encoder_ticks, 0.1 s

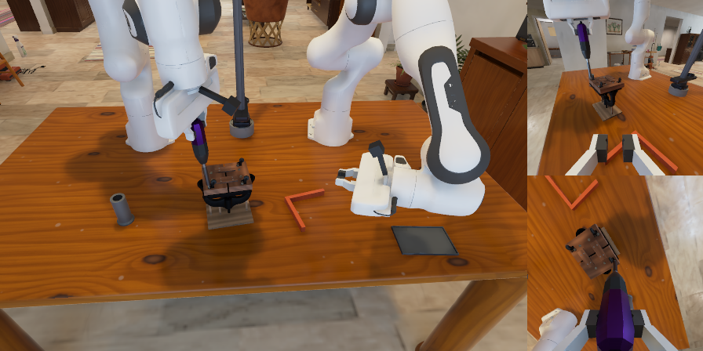R joints -87 5 116 122 0 60 -37, 525 -97 327, -3 7 -100, 92 -39 -6, 32. L joints 3 36 -13 108 64 110 29, 555 239 198, -42 -90 -8, -91 42 0, 15. Camera 1118 3 669, -78 6 -63, 7 100 1
1057,2103,3372,3436,2048,2727,1625,32,2084,2453,1898,3273,2778,3305,2379,15

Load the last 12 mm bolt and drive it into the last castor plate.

1058,2110,3374,3433,2041,2733,1632,24,2084,2453,1898,3273,2778,3305,2379,15
